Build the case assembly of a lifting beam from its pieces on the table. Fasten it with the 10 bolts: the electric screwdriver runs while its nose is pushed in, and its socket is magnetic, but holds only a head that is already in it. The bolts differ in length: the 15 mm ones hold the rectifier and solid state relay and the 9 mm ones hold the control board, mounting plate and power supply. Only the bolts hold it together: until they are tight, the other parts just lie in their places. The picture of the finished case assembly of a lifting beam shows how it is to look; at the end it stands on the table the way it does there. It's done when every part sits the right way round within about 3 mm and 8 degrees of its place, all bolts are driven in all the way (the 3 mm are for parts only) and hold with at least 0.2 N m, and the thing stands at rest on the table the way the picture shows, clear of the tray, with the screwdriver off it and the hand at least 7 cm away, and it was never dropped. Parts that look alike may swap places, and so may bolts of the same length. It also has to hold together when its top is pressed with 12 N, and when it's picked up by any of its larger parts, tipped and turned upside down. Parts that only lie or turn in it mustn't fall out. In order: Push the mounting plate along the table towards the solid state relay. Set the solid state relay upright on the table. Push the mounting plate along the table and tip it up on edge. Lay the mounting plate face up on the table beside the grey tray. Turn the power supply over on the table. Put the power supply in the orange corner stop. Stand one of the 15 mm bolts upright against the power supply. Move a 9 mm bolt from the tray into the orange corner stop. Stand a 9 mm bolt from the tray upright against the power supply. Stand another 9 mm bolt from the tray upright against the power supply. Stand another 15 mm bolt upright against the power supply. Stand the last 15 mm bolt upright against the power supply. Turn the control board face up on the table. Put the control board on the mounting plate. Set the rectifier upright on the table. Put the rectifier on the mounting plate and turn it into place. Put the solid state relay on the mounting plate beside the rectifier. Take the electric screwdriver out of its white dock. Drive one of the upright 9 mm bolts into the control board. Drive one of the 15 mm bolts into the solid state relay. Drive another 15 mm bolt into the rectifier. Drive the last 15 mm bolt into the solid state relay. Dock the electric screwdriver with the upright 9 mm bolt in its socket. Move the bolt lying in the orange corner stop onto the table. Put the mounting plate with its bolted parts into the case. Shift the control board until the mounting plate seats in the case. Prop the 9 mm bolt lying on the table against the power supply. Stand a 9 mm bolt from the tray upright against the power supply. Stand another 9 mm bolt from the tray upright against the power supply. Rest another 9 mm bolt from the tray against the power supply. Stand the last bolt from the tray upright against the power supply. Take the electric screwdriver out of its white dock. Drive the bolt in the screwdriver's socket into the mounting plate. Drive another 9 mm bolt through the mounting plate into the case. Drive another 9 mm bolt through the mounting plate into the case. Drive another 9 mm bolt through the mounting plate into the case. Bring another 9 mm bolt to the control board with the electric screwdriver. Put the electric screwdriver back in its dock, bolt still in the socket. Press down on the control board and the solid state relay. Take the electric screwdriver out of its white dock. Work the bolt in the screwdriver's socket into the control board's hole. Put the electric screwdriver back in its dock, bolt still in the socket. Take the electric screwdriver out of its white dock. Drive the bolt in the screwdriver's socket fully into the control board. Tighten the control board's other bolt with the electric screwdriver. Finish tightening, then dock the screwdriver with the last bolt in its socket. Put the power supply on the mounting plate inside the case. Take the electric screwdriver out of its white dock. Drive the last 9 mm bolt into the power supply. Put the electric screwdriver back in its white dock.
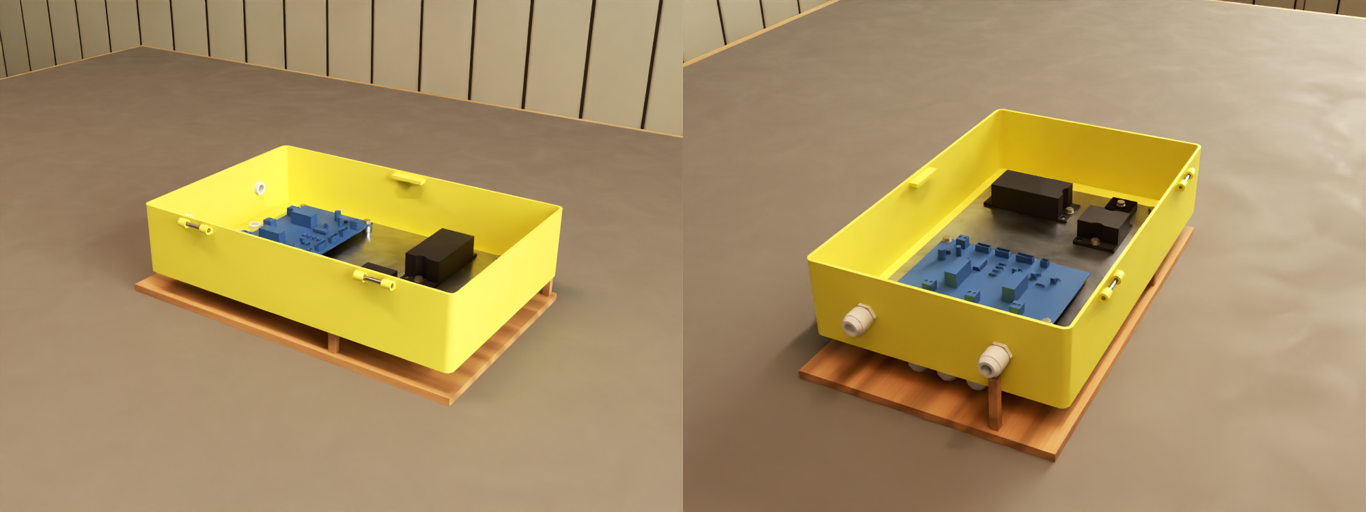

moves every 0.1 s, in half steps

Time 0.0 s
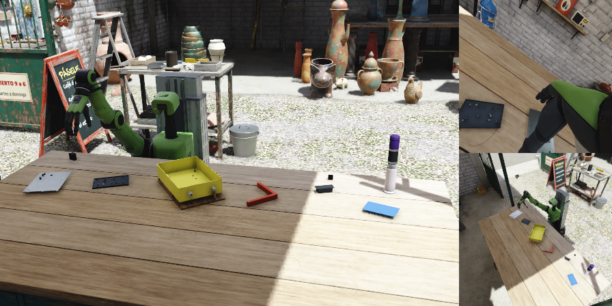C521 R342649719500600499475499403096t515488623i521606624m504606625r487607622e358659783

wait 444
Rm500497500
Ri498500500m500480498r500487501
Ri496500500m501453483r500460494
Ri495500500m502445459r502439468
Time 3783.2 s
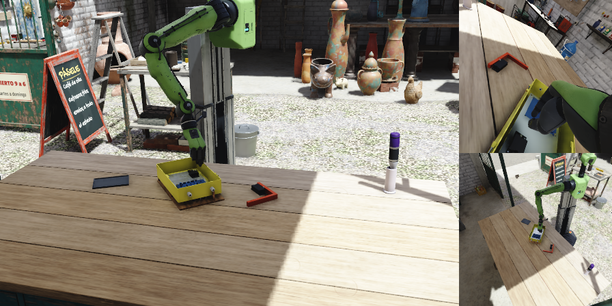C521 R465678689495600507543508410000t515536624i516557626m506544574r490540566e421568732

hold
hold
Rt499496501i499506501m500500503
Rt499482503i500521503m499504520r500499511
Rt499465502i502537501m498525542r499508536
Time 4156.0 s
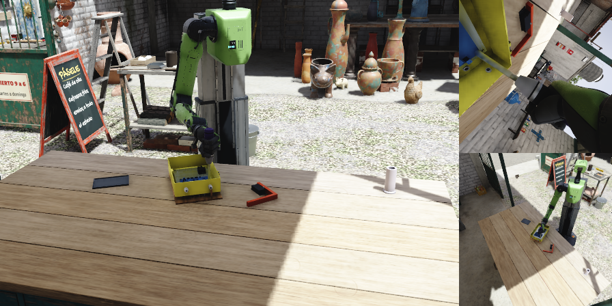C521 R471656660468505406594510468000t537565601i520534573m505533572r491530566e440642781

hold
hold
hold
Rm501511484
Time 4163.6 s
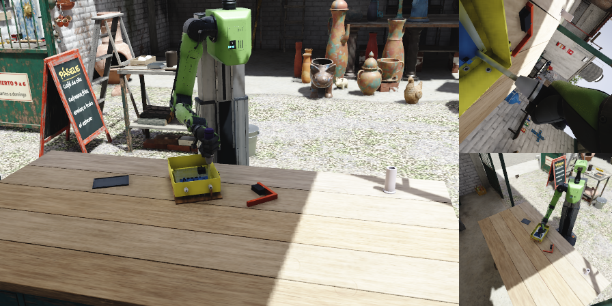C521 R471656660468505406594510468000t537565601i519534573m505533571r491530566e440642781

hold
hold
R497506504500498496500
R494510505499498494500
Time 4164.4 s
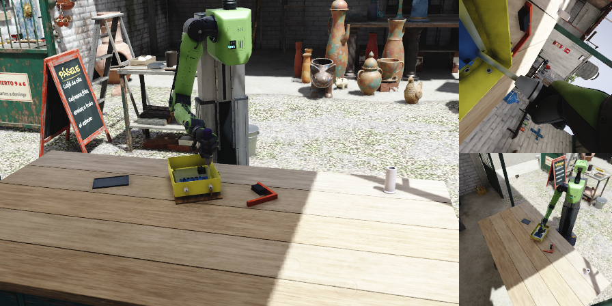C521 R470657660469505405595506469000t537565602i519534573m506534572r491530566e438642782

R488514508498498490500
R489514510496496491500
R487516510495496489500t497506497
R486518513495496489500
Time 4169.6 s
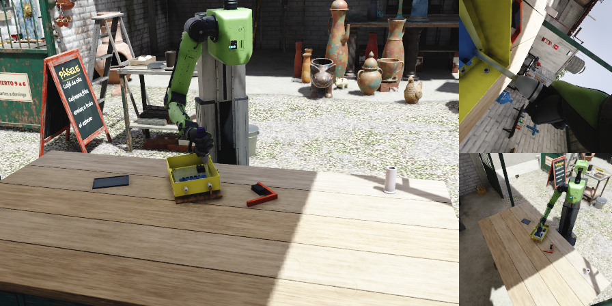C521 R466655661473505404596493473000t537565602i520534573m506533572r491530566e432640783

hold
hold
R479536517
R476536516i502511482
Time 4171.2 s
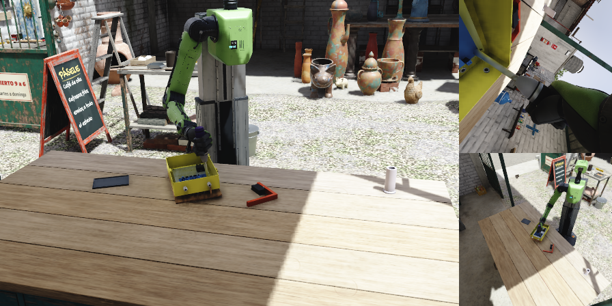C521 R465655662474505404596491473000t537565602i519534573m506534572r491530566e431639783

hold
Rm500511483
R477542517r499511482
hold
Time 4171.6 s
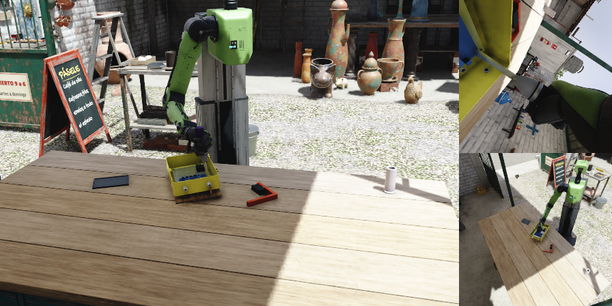C521 R465655662474505404596491473000t537565602i519534573m505533572r491530566e431639783

hold
hold
hold
hold
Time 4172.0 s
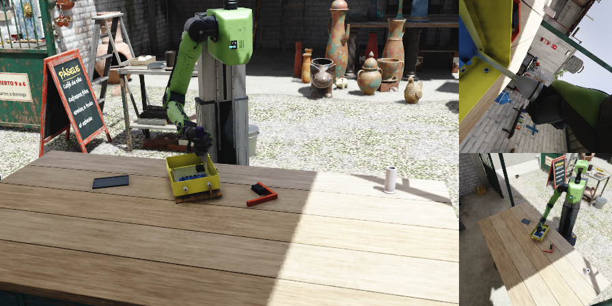C521 R465655662474505404596491474000t537565602i519534573m505533572r491530566e431639783

hold
hold
hold
hold
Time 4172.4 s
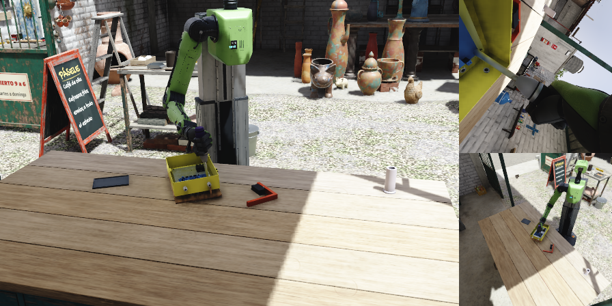C521 R465655662474505404596491474000t537565602i519534573m505533572r491530566e431639783

hold
hold
hold
hold
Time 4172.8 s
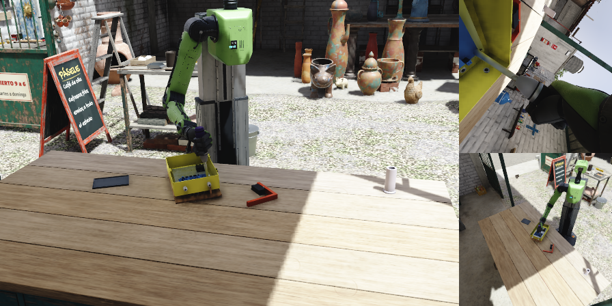C521 R465655662474505404596491474000t537565602i519534573m505533572r491530566e431639783

hold
hold
hold
hold
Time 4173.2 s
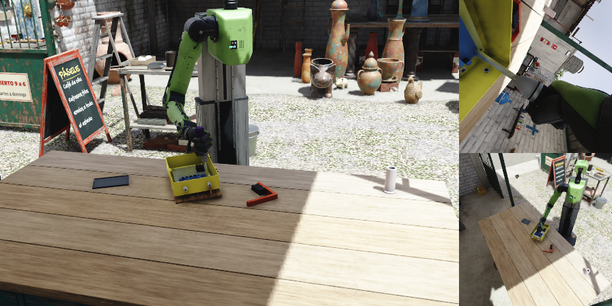C521 R465655662474505404596491474000t537565602i519534573m505533572r491530566e431639783

hold
hold
Ri504511482
hold
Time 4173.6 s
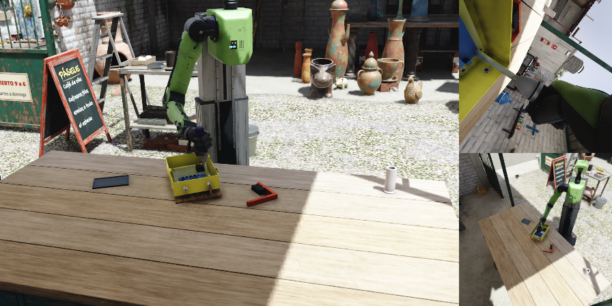C521 R465655662474505404596491474000t537565602i519534573m505533572r491530566e431639783

hold
hold
hold
hold
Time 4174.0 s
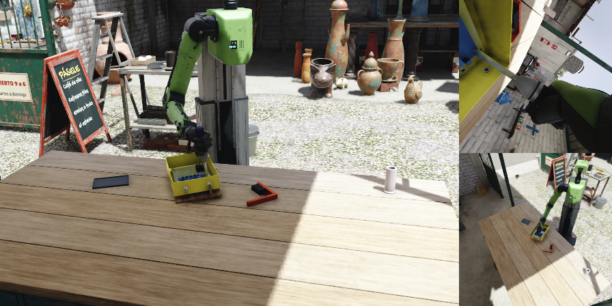C521 R465655662474505404596491474000t537565602i520534573m505533572r491530566e431639783

Ri503511482
hold
R480538514495496494500
R485536511496498497500
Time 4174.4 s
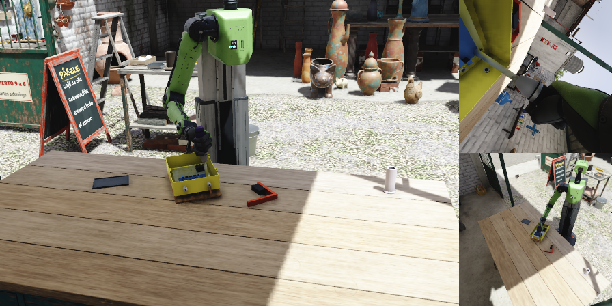C521 R465655662474506404596492473000t537565602i520534573m505533572r491530566e431639783

R491534509496498500500
R494528507496498502500m501511484
R494522507496498502500
R495516504494496501500
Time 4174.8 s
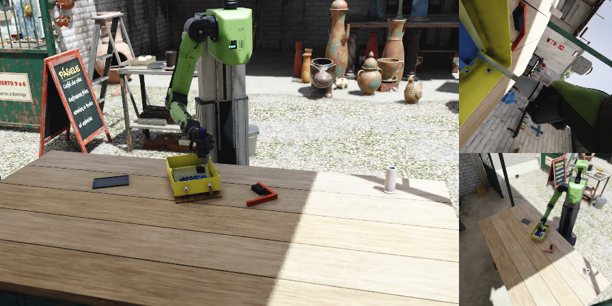C521 R466657662470508405595498470000t537565602i520534573m506533571r491529564e434640783

R497512504494496501500
R500508504495498503500r499513484
R502506504495498504500
R506502499495498504500r499513485
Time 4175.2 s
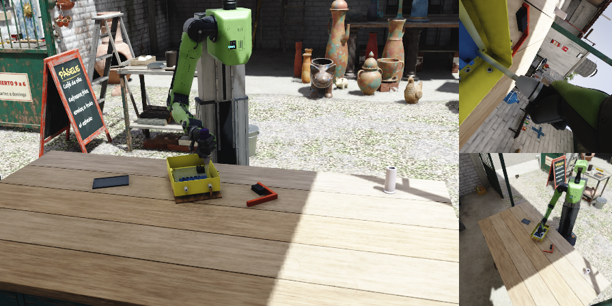C521 R468657661469508405595503469000t537566602i520534572m506533571r491529564e436641783

R509500500495498504500
R511498499496498506500m500512484
R510498498498498505500i502511482
R509498496497498504500r499513486
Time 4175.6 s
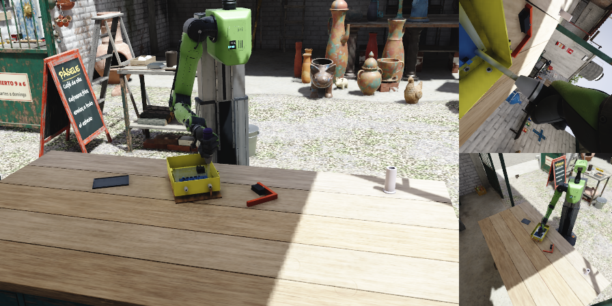C521 R470656661467507406594510468000t537566602i520534573m506533571r491529564e439642782

R507498497
hold
hold
Rm499512485r499513487
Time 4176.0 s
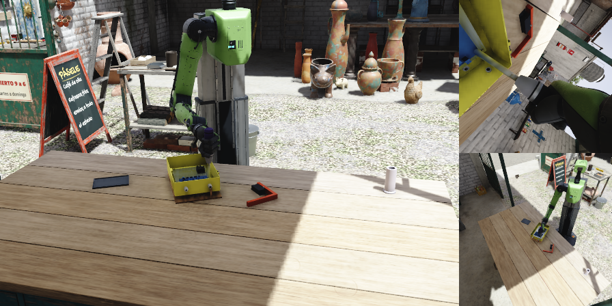C521 R471656661467506406594511468000t537566602i520534573m506533571r491529564e440642782

Rt497508496
hold
hold
hold
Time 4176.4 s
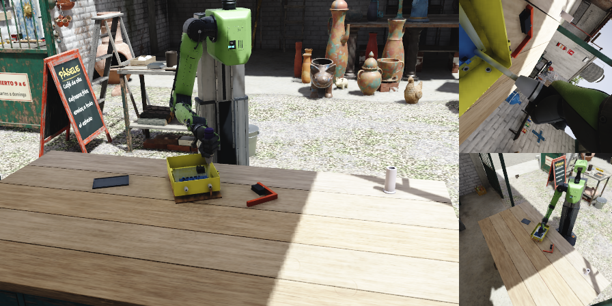C521 R471656661468506406594511468000t537565603i520534573m505533571r491530565e440642782

Rt496508495r499513487
hold
hold
Rm500512485r499513488
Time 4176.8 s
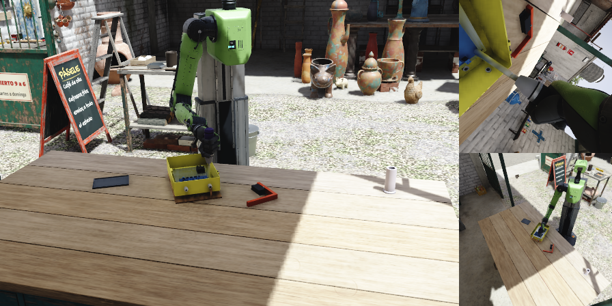C521 R471656661468506406594511468000t537565602i519534573m505533571r491530565e440642782

Rt497508495
hold
hold
hold
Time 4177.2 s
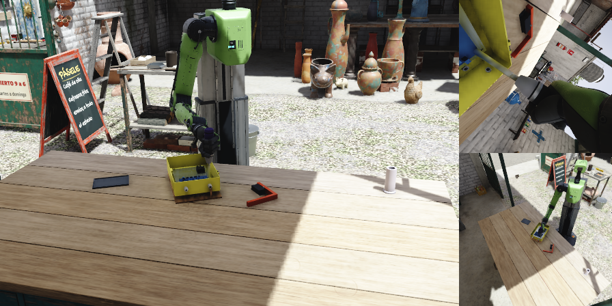C521 R471656661468506406594511468000t537565602i519534573m505533572r491530565e440642782

hold
hold
Rr498513488
hold
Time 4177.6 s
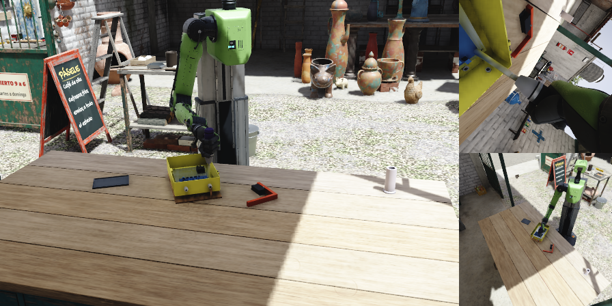C521 R471656661468506406594511468000t537565602i519534573m505533572r491530565e440642782

hold
Rt497508494
hold
hold
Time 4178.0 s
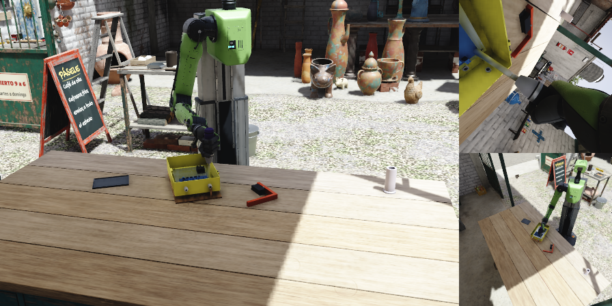C521 R471656661468506406594511468000t537566601i519534573m505533572r491530565e440642782

hold
Rt497507496
Rr499514488
hold
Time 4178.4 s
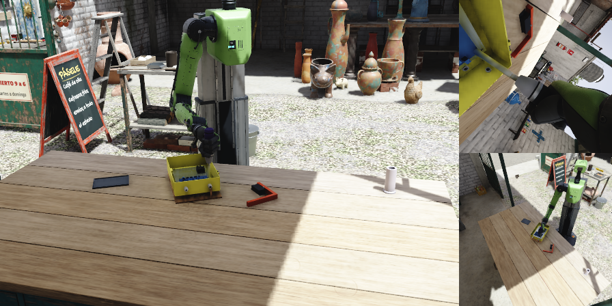C521 R471656661468506406594511468000t537566601i519534573m505533572r491530565e440642782

hold
Rt497507496
hold
hold
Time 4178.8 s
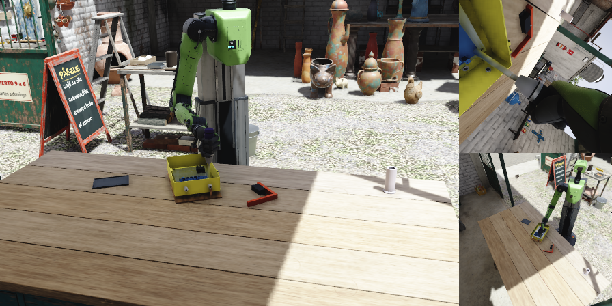C521 R471656661468506406594511468000t537566601i519534573m505533572r491530565e440642782

hold
Rt497506496m501511484
hold
Rt497506497
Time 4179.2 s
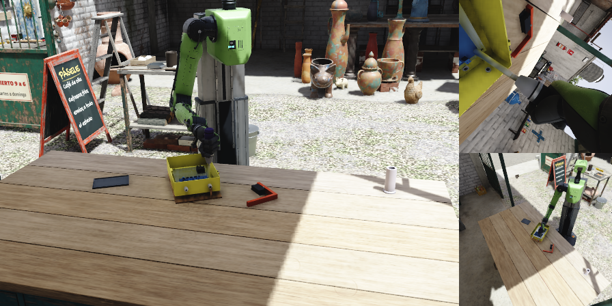C521 R471656661468506406594511468000t537566601i519534573m506533572r491530565e440642782

hold
hold
hold
Rr499514488
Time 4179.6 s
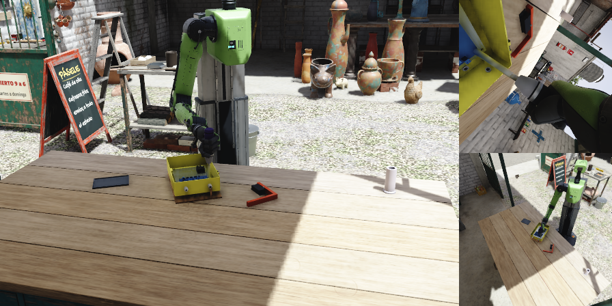C521 R471656661468506406594511468000t537565602i519534573m506533572r491530565e440642782

R502500495499500498500m500511484
hold
hold
hold
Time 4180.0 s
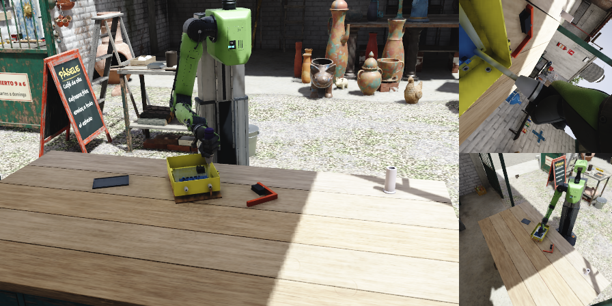C521 R471656661468506406594511468000t537565602i519534573m506533572r491530565e440642782

hold
hold
Rm499511484
hold
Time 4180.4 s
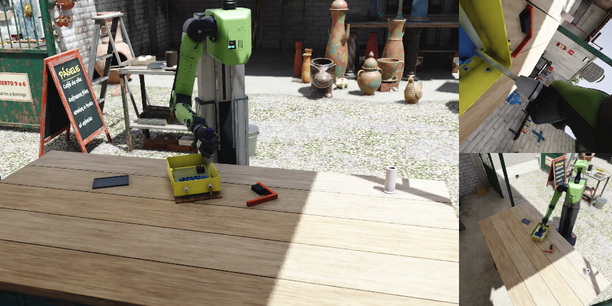C521 R471656661468506406594511468000t537565602i519534573m506533572r491530565e440642782

hold
Ri503511482
Rt497507496
hold
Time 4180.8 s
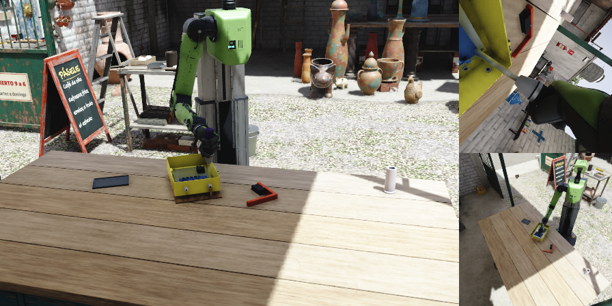C521 R471656661468506406594511468000t537565602i520534573m505533572r491530565e440642782

hold
hold
hold
Rm500511484
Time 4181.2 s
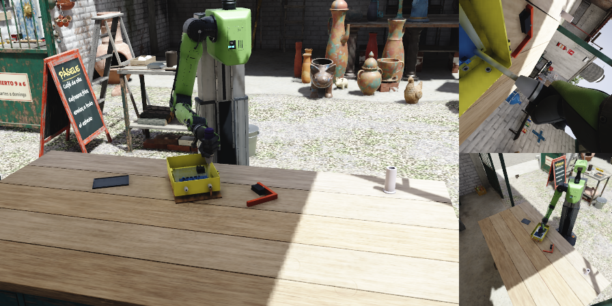C521 R471656661468506406594511468000t537565602i520534573m505533572r491530565e440642782

hold
Rr498514489
hold
hold
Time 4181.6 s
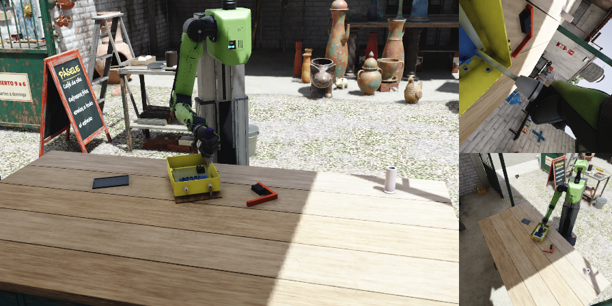C521 R471656661468506406594511468000t537565602i520534573m505533572r491530566e440642782

hold
hold
hold
Rr499513488
